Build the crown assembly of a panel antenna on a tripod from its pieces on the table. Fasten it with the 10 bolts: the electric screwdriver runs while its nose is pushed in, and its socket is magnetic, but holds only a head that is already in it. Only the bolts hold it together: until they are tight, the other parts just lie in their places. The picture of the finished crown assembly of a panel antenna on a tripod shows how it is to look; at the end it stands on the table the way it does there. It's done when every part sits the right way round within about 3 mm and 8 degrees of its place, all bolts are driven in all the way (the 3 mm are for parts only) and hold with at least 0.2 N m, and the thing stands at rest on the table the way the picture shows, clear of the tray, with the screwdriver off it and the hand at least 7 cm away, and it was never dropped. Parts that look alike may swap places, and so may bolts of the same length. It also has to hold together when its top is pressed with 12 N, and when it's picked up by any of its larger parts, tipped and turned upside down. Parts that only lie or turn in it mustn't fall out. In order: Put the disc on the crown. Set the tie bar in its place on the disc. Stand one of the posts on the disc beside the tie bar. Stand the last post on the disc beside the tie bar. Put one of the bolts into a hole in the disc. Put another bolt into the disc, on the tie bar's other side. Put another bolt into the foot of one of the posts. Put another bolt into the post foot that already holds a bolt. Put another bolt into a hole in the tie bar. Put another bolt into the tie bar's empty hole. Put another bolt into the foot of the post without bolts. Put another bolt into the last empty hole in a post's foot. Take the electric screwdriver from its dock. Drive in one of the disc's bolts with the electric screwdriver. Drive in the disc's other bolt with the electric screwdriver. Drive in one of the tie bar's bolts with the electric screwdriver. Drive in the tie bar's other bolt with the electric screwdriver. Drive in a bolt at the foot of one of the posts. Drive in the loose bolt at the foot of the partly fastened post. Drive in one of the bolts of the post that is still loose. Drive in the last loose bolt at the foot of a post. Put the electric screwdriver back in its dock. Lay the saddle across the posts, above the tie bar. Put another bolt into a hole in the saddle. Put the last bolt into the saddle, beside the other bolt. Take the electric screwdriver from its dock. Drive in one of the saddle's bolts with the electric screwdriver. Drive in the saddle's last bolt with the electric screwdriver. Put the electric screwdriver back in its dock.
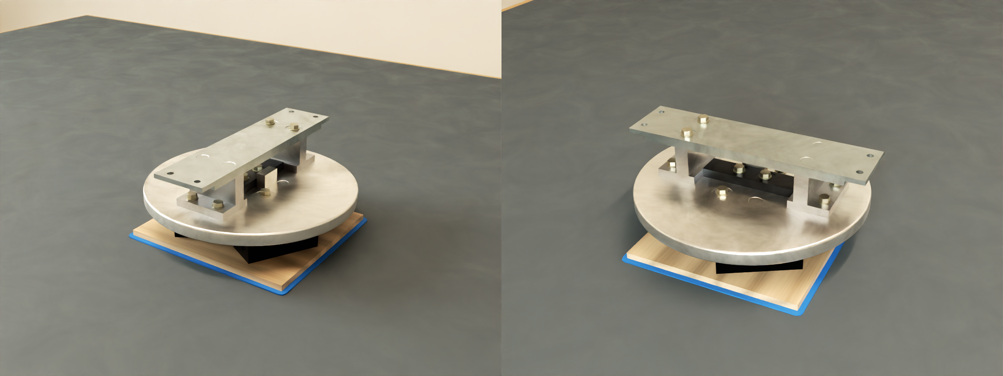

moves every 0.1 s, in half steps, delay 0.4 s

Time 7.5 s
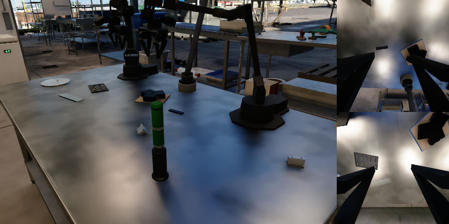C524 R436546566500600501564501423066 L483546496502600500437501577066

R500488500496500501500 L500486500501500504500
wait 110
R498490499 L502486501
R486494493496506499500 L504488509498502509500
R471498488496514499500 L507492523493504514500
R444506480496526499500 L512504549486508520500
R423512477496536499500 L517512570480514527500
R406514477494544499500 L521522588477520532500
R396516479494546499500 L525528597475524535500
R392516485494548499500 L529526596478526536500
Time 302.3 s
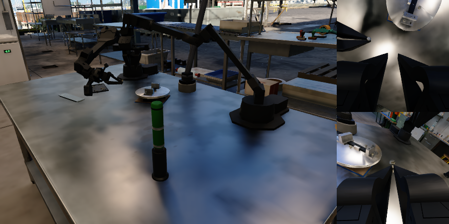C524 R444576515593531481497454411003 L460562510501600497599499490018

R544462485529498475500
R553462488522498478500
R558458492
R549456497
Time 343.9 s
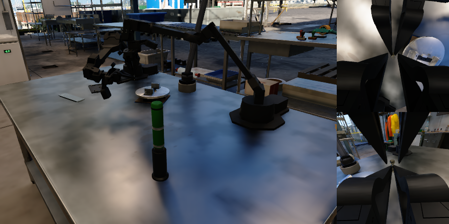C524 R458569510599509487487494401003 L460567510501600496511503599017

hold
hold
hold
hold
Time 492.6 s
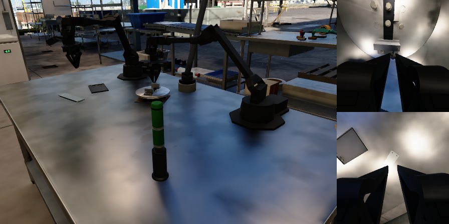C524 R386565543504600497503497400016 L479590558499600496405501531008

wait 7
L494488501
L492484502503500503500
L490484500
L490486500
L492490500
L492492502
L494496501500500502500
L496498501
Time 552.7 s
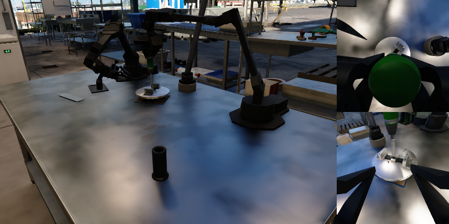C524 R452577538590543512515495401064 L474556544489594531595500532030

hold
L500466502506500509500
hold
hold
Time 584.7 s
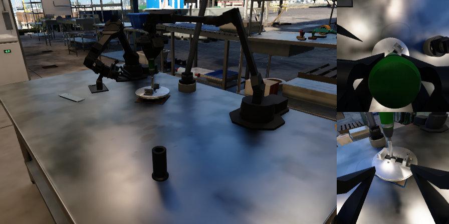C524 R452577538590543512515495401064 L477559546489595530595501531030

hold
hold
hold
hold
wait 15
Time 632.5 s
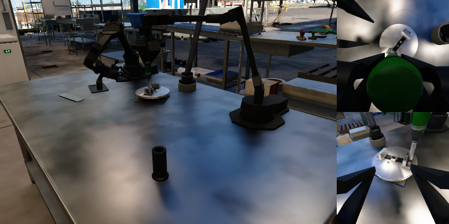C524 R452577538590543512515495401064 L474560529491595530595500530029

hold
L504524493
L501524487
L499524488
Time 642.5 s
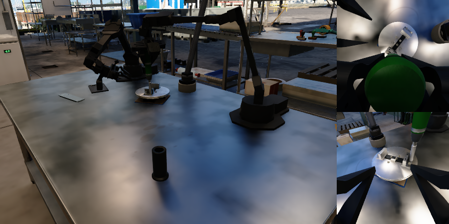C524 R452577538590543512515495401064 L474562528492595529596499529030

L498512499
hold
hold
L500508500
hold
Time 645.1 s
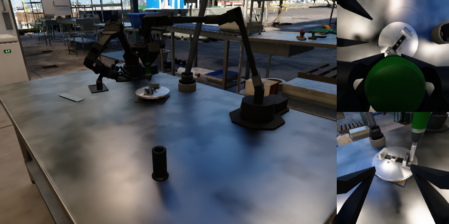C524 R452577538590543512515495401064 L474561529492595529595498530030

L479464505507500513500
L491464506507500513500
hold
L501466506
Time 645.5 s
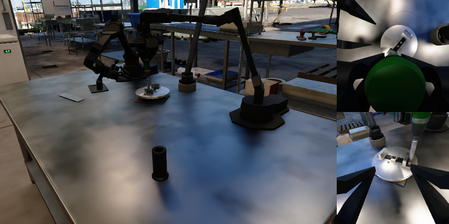C524 R452577538590543512515495401064 L472557529491595529595499531030

hold
hold
hold
hold
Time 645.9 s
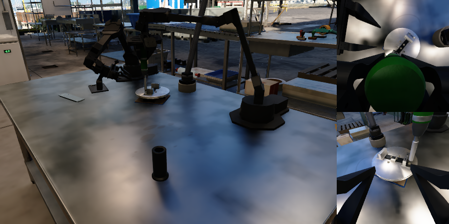C524 R452577538590543512515495401064 L469556529489594531595502531030

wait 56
L501468506
L497476507504500507500
L496484507503500505500
L496490507
L496494507503500503500
L496496507500500502500
L497498505
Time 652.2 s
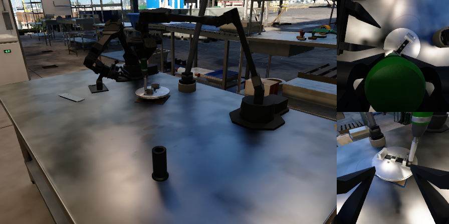C524 R452577538590543512515495401064 L469556529488594531595502531030

L497496505
L497494505502500501500
L497494505
L497494505502500501500
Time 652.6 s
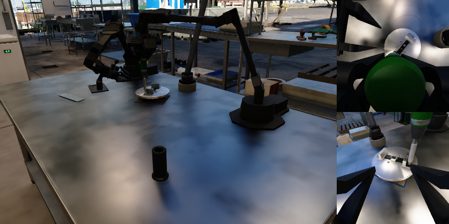C524 R452577538590543512515495401064 L469557530488594531595502531030

hold
hold
hold
hold
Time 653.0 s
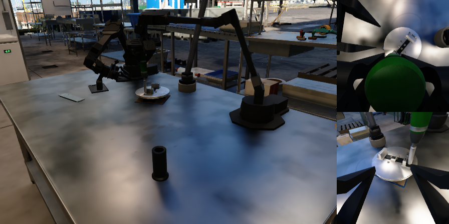C524 R452577538590543512515495401064 L469559530490595530595500531030

hold
hold
hold
hold
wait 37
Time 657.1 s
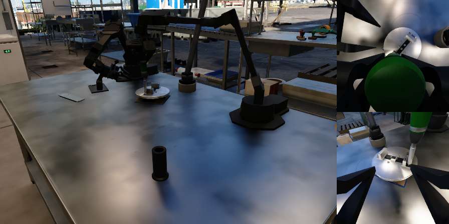C524 R452577538590543512515495401064 L469559530490595530595500531030

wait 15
L499486504
L501470504504500507500
L502452501505500511500
L504448501
L504450499
L502462500504500509500
L500474500503500505500
L498482500501500504500
L498488500
L498490500
hold
hold
hold
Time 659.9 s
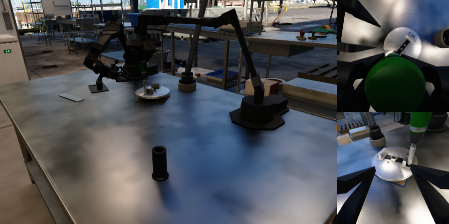C524 R452577538590543512515495401064 L469559530490595530595500531030

hold
hold
hold
hold
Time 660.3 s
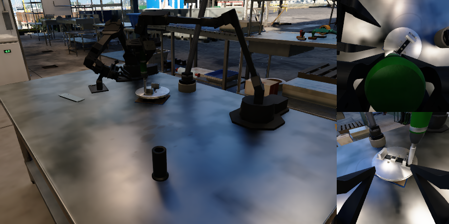C524 R452577538590543512515495401064 L469559530489595530595501531030

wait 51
L498484500
L500466502504500507500
L502450501505500511500
L504448501
L506452501504500509500
L504462501504500507500
L502474501503500503500
L500482502
L499488502502500501500
L497490503
hold
hold
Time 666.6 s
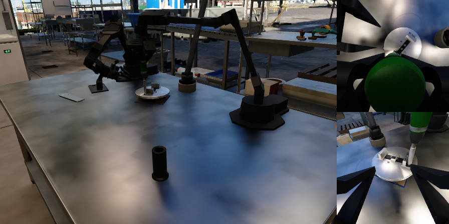C524 R452577538590543512515495401064 L469559530489595530595501531030

hold
hold
hold
hold
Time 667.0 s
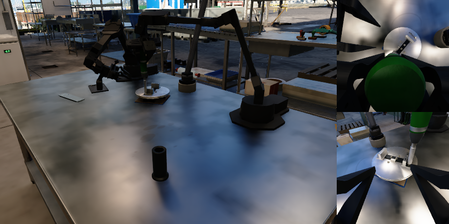C524 R452577538590543512515495401064 L469559530490595530595500531030

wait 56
L498492500500500502500
L498496499
L499500496500500500500
L499504496
L499506494498500499500
L499508494
L499510494
L499510496
hold
L500512498
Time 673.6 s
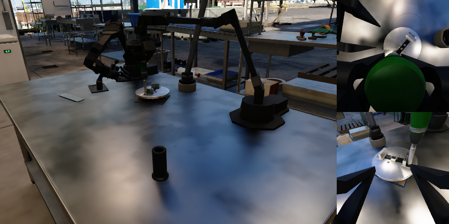C524 R452577538590543512515495401064 L469560530490595530595500531030

hold
L501514494
L498512492497500497500
L497512495
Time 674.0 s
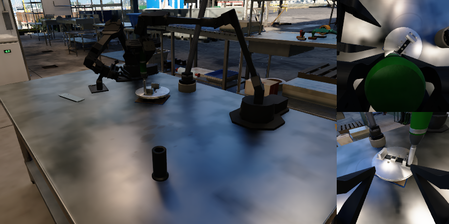C524 R452577538590543512515495401064 L468560530490595530595501531030

L497514497
hold
hold
hold
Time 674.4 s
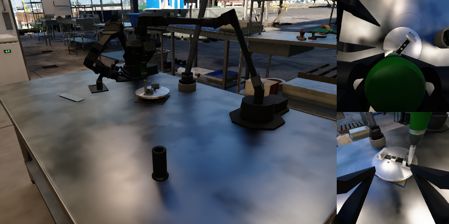C524 R452577538590543512515495401064 L469561530490595530595499532030

L499510496
hold
hold
hold
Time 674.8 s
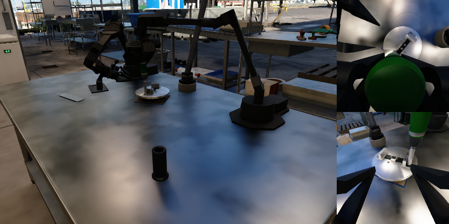C524 R452577538590543512515495401064 L469561530491595530595499531030

L499510496
hold
L499512496
hold
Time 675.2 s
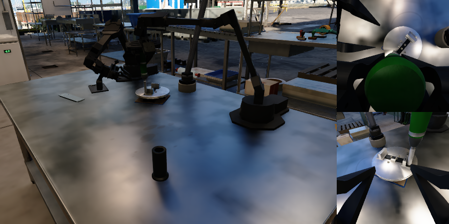C524 R452577538590543512515495401064 L468561530491595530595499532030

hold
L499512496497500497500
hold
L497510497
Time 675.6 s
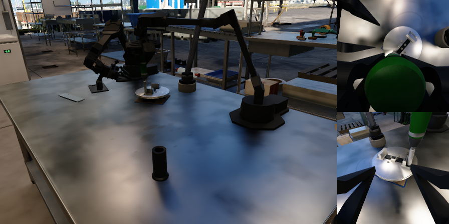C524 R452577538590543512515495401064 L468562530491595530595499532030

L497510495
hold
hold
L499510494
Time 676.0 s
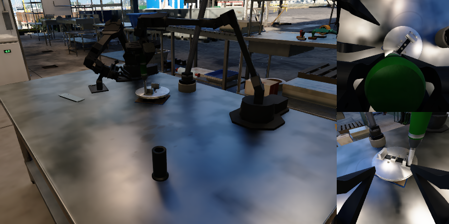C524 R452577538590543512515495401064 L468562530491595530595499531030

hold
L499510494
L499512496
hold
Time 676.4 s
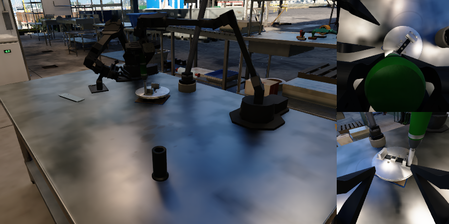C524 R452577538590543512515495401064 L468562530492595530595499531030

hold
L499512496
hold
L499514494
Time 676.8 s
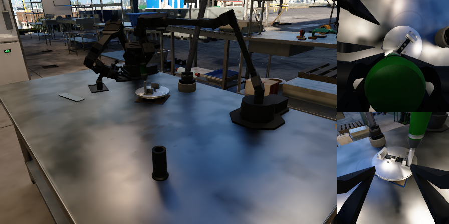C524 R452577538590543512515495401064 L468562530492595530595499531030

hold
hold
hold
hold
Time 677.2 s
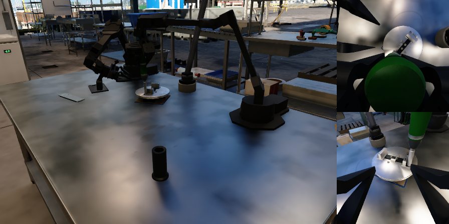C524 R452577538590543512515495401064 L468563530492595530595499532030

L499512494
hold
L499514496498504499500
hold
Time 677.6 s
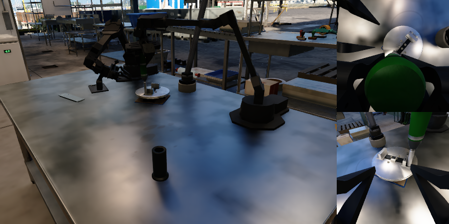C524 R452577538590543512515495401064 L468563530492595530595499532030

hold
hold
hold
hold
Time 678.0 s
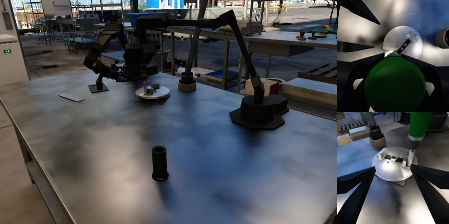C524 R452577538590543512515495401064 L468563530491595530594498533030

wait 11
L497504497
L496482501500500502500
L496464501503498505500
L496454501
L499440504504500507500
L506412507505500513500
L512408526506500517500
L517424564
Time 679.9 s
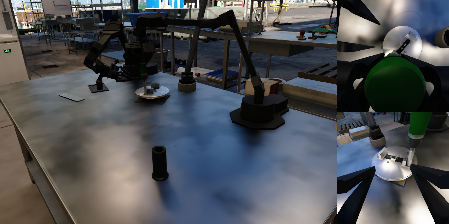C524 R452577538590543512515495401064 L468562530492595530594498533030

L526432601
L543436640508506515500
L555448655507510513500
L550468634
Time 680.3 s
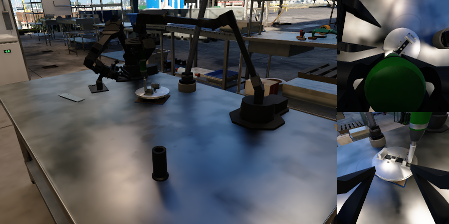C524 R452577538590543512515495401064 L468558530491595529594498534030

L533482595
L512502551501500504500
L500508518
L496492501506500507500
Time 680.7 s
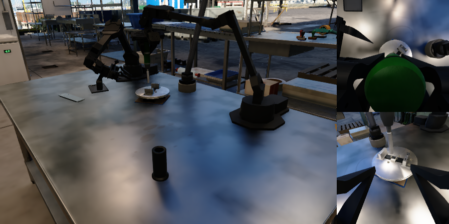C524 R452577538590543512515495401064 L473552547487594531594502533030

L499476494508500508500
hold
hold
hold
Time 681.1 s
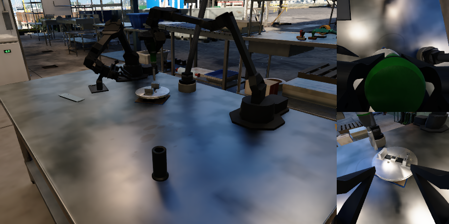C524 R452577538590543512515495401064 L478554560488595530595502531030

hold
hold
hold
hold
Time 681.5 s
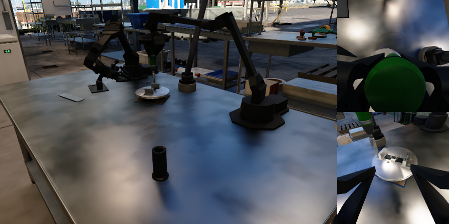C524 R452577538590543512515495401064 L478558559488595530595502531030

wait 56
L500460500506500507500
L496476501503500505500
L496484501503500503500
L495490503
L495492503502500501500
L495492503
L494488501
L496486501503500503500
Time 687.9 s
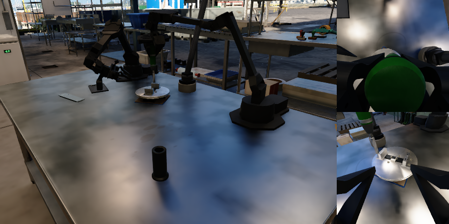C524 R452577538590543512515495401064 L478558559488595530595502531030

L497484503
hold
hold
L497484503
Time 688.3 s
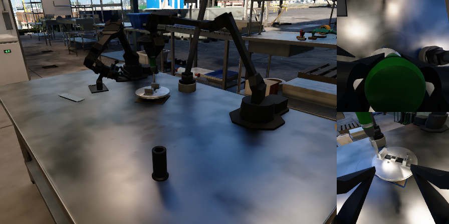C524 R452577538590543512515495401064 L478560559489595529595501531030

hold
hold
hold
hold
hold
